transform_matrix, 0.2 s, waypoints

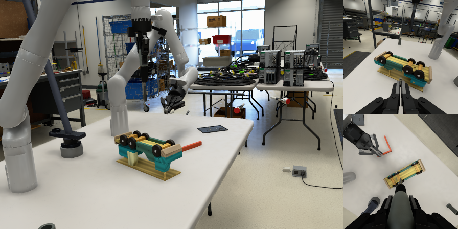R 406 10 441, -1 -1 -100, 65 -76 0, 35. L 421 185 199, -1 -92 -40, -99 -5 13, 2. Camera 990 -1062 509, -39 89 -24, 92 39 -4
right matrix: 0.757 0.653 -0.012 0.406 0.653 -0.758 -0.007 0.010 -0.014 -0.003 -1.000 0.441; gripper: 0.035
left matrix: 0.134 -0.991 -0.008 0.421 -0.399 -0.047 -0.916 0.185 0.907 0.126 -0.402 0.199; gripper: 0.002

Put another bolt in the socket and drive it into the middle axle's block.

right matrix: 0.757 0.653 -0.012 0.409 0.653 -0.758 -0.007 0.010 -0.014 -0.003 -1.000 0.435; gripper: 0.025
left matrix: 0.066 -0.998 -0.007 0.414 -0.246 -0.009 -0.969 0.134 0.967 0.065 -0.246 0.210; gripper: 0.001
